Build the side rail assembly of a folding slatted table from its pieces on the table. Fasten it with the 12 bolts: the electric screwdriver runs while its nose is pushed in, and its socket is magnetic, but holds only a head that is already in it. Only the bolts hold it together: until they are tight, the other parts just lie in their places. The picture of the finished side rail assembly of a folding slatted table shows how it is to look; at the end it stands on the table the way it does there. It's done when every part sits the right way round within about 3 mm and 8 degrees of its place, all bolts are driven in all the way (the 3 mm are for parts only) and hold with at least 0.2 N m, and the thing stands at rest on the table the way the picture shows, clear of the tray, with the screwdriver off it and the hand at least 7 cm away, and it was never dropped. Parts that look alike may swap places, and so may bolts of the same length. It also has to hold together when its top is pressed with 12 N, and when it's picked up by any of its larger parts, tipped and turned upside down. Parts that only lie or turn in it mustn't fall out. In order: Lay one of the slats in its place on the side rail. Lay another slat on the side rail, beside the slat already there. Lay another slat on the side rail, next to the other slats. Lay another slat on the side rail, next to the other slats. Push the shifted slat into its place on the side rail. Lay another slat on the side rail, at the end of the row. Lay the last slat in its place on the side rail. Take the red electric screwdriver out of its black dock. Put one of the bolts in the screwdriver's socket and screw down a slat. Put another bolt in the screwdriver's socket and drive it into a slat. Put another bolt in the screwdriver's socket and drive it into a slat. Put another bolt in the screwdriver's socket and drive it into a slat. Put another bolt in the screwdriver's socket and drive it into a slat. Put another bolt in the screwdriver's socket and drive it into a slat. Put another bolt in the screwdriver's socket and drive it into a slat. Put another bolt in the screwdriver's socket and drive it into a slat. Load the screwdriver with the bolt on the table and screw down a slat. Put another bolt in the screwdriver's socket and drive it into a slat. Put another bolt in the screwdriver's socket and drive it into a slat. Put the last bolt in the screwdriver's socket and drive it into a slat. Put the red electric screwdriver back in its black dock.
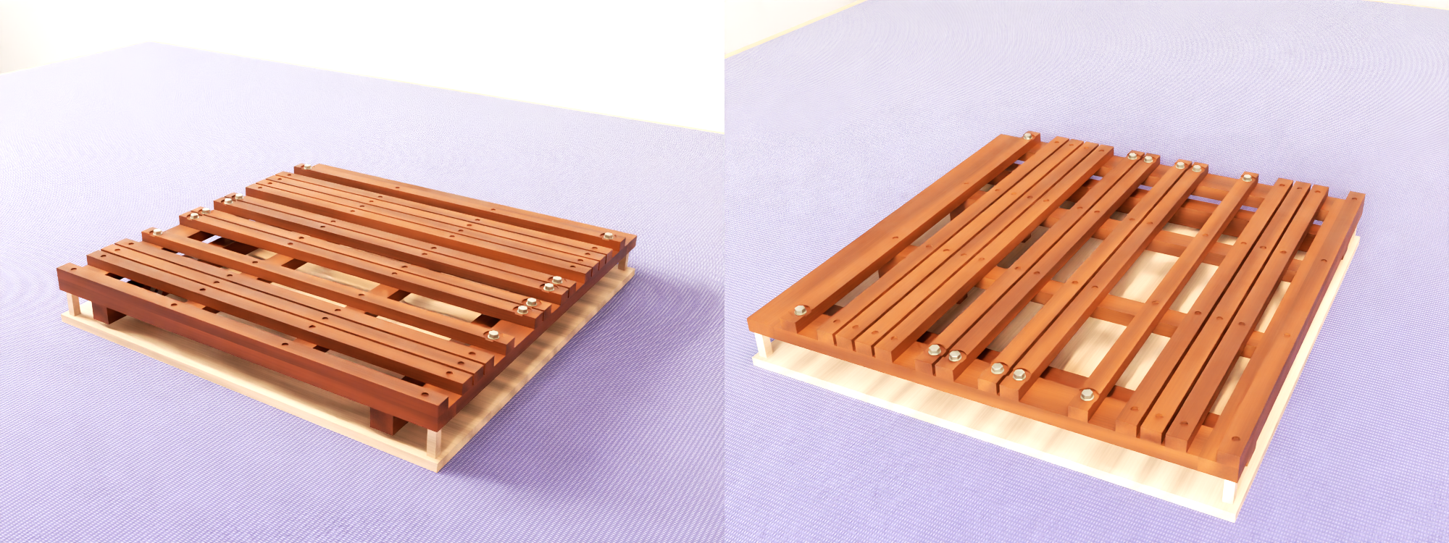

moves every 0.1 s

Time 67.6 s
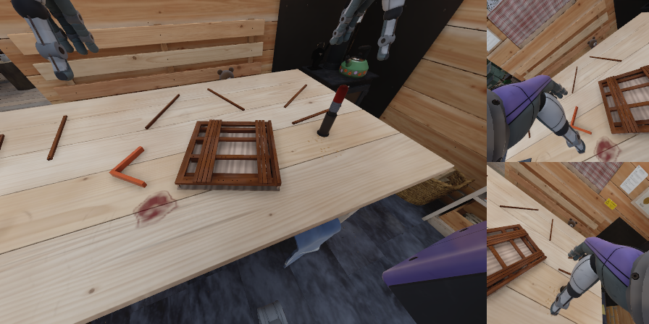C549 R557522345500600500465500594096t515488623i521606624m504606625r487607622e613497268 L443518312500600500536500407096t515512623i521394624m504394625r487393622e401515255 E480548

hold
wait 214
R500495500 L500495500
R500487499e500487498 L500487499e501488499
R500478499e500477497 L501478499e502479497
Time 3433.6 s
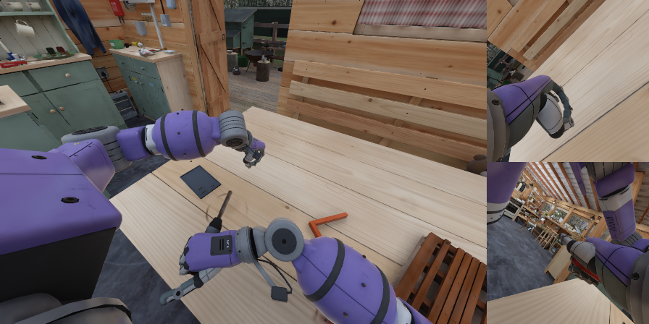C543 R470603273441581495420441493000t567594579i521534570m505534570r489533566e574587234 L509603354491599504434497425000t518460606i521448608m507455563r490457555e424556318 E536544

L495491490497518503500
L496492491497517503500
L496491492497517502500
L497490491497517502500t501495497
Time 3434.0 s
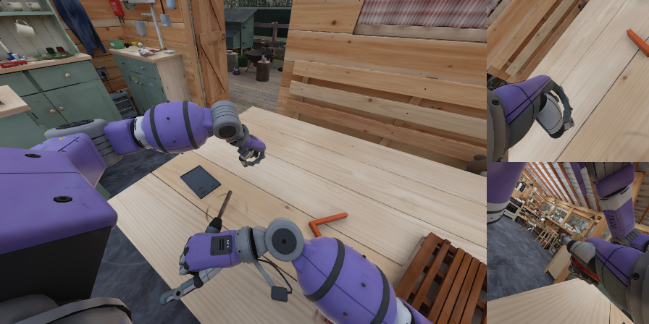C543 R470603273441581495420441493000t567594579i521534570m505534570r489533566e574587234 L507599350487599503417491445000t518460606i521448607m507455563r490457555e420552317 E536544

L497491491497516503500
L496491491496516503500
L496491492496516503500
L496491492496517502500
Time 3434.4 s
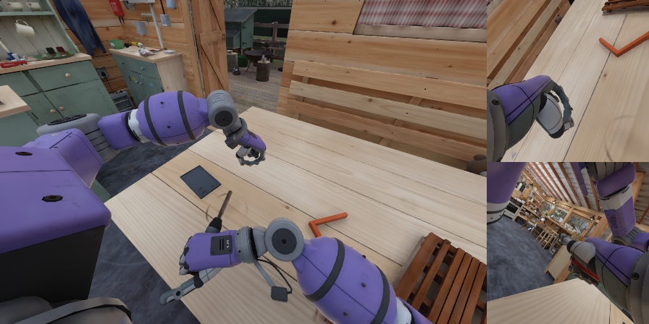C543 R470603273441581495420441493000t567594579i521534570m505534570r489533566e574587234 L505595347484599502407485467000t518460606i521448607m507455563r490457555e419549317 E536544

L496491491496517502500e500492502
L496491490496517503500
L496491490496517503500
L496491490495518503500
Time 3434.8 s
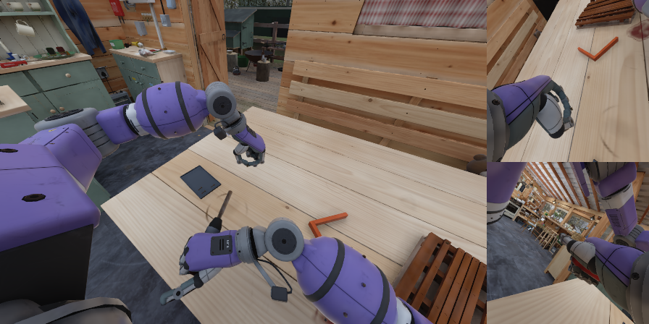C543 R470603273441581495420441493000t567594579i521534570m505534570r489533566e574587234 L503592342480598501402481492000t518460606i521448607m507455563r490457555e419547318 E536544

L496490491495519503500
L496490490495519503500
L496491490495518502500t502495498
L496492491495515502500
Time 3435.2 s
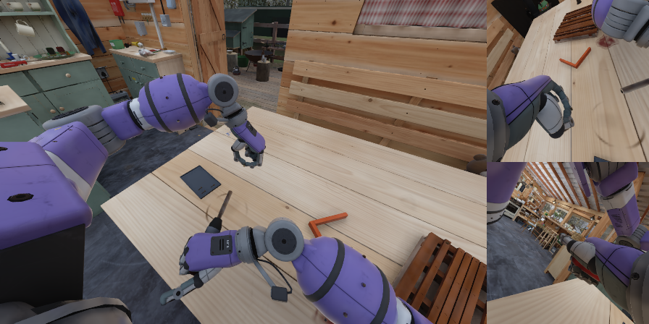C543 R470603273441581495419441493000t567594579i521534570m505534570r489533566e574587234 L501587338477597499405478520000t518460606i521448607m507455563r490457555e422547320 E536544

L497494493496512502500
L498496496498508501500
L499498499499503501500
hold
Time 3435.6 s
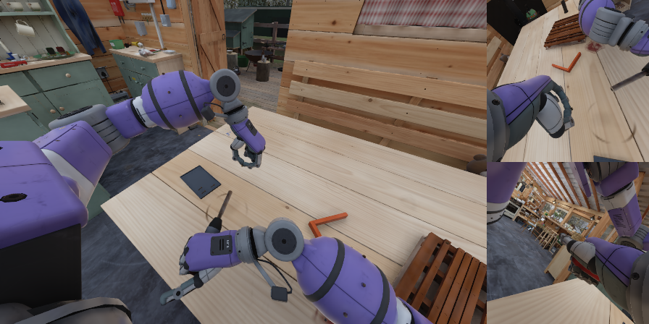C543 R470603273441581495419441493000t567594579i521534570m505534570r489533566e574587234 L501586337475597499407477530000t519460606i521448607m507455563r490457555e424547321 E536544

hold
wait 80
Lt502494497
hold
hold
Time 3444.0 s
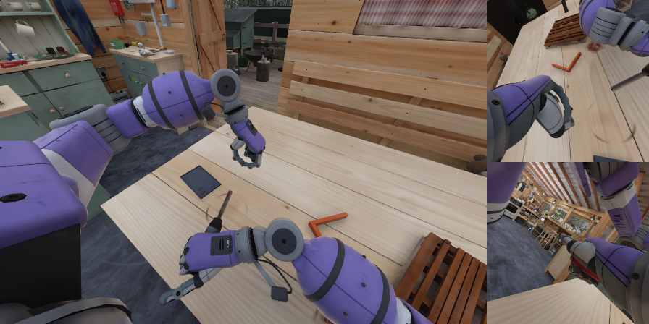C543 R470603273441581495419441493000t567594579i521534570m505534570r489533566e574587234 L501586337475597499407477529000t519460606i521447607m507455563r490457555e424547321 E536544

hold
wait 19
R501499503500500499500
R504498509498501497500
R508495517497501494500
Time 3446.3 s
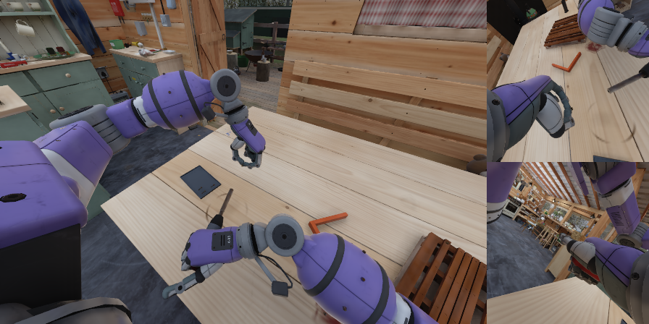C543 R472603276443582493418443495000t567594579i521534570m505534570r489533566e574586236 L501586337475597499407477529000t519460606i521447607m507455563r490457555e424547321 E536544

R512492525495501491500
R513490530494501490500
R514491530494502491500
R511494525495501493500
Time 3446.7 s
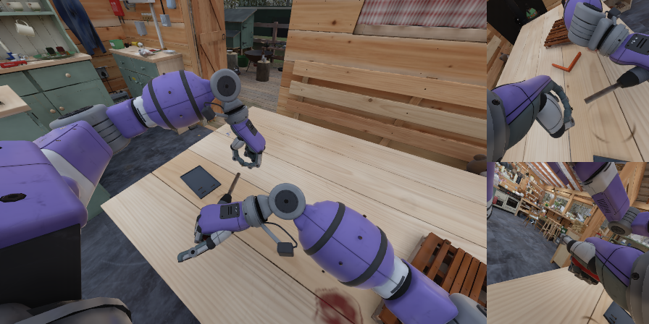C543 R478600287454588487412453501000t567594579i521534570m505534570r489533566e574578245 L501586337475597499407476529000t519460606i521447607m507455563r490457555e424547321 E536544

R507496518498501496500 Lt501495497
R504498511
R502499505501500499500
hold
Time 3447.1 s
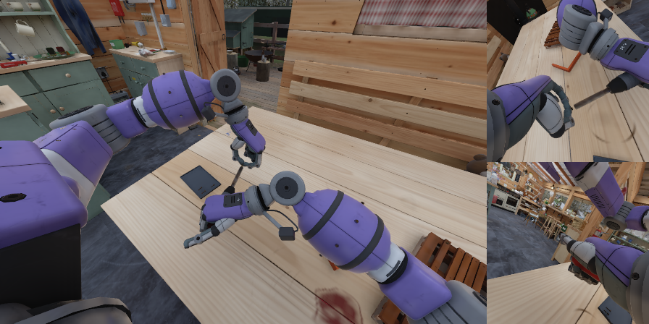C543 R479599291456588485411455502000t567594579i521534570m504534570r489533566e573575249 L501586337475597499407476529000t519460606i521447607m507455563r490457555e424547321 E536544

hold
hold
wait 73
L500500499501500500500
L500500499503501501500
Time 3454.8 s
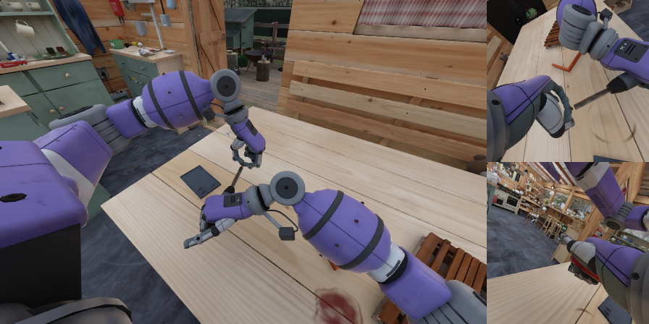C543 R479599291456589486410456502000t567594579i521534570m504534570r489533566e573575249 L501586337475597500407476529000t519460606i521447607m507455563r490457555e424547321 E536544

L500500498505502501500
L500500497506502502500
L499500498505501502500
L500500499503501501500
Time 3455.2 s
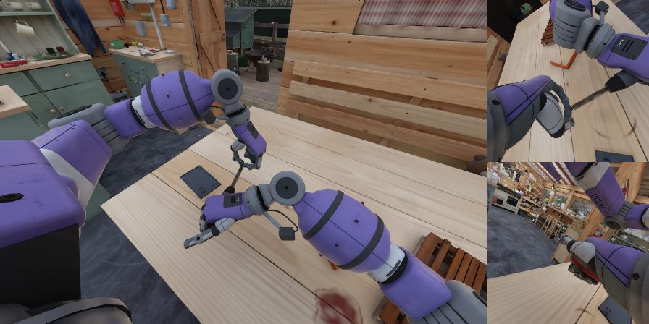C543 R479599291456589486410456502000t567594579i521534570m504534570r489533566e573575249 L500586336473596507409472529000t519460606i521447607m507455563r490457555e424546321 E536544

hold
hold
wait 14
L499500498
L498500496
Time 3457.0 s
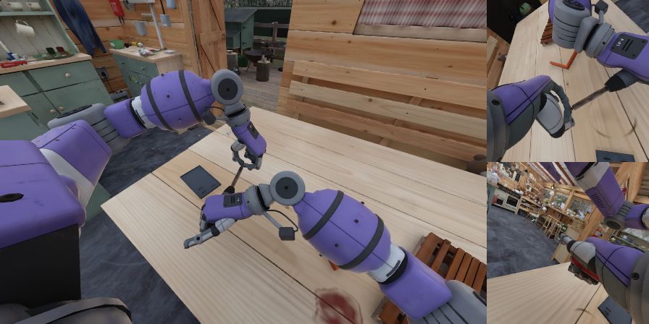C543 R479599291456589486410456502000t567594579i521534570m505534570r489533566e573575249 L500586336473596508409472530000t519460606i521447607m507455563r490457555e424546321 E536544

hold
Lt500495497
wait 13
Lt500498499i500503498
Lt500501500i500499500
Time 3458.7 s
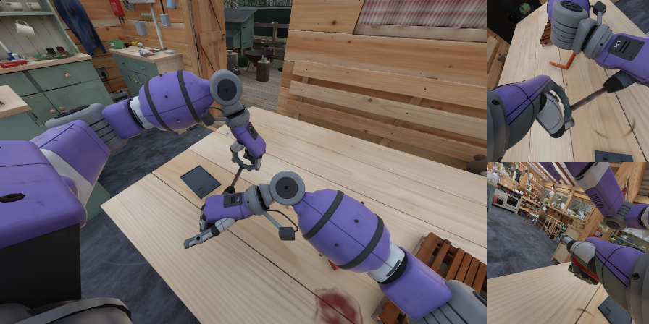C543 R479599291456589486410456502000t567594579i521534570m504534570r489533566e573575249 L500586335473596508409472530000t519460606i521447607m507455563r490457555e423546320 E536544

hold
Lt500502500i500498500
Lt500503500i500497500m500500501r500500501
Lt499503500i499496500m500501505r500502505
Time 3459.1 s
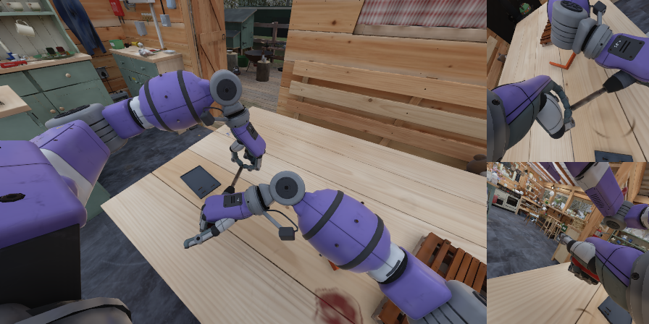C543 R479599291456589486410456502000t567594579i521534570m504534570r489533566e573575249 L500586335473596508409472530000t519462606i521445607m507455563r490457556e423546320 E536544

Lm500501506r500503506
Lm499500506r500503507
Lt499504500i498496500m499500506r500501506
Lm500501505
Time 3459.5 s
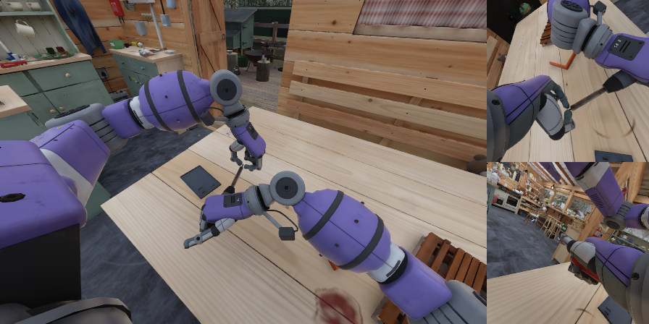C543 R479599291456589486410456502000t567594579i521534570m504534570r489533566e573575249 L500586335473596508409472530001t518464606i520442607m506455570r490460564e423546320 E536544

Lm500501504
hold
hold
hold
Lr500500501
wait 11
